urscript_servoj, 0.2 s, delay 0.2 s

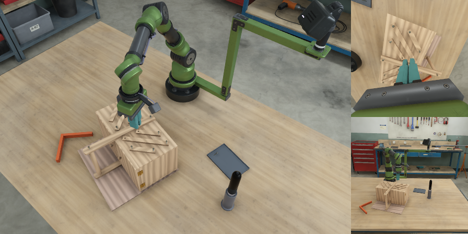R joints 4 28 36 71 -51 105 73, 439 146 1031, 1 -3 -100, 97 23 0, 6. Camera 813 622 1745, -50 -41 -76, -63 77 0
servoj([0.0721, 0.4822, 0.6331, 1.2324, -0.8898, 1.8403, 1.2821])
rq_move(239)

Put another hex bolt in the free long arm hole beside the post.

servoj([-0.0306, 0.5544, 0.5047, 1.1135, -1.0280, 1.9876, 1.6029])
rq_move(255)
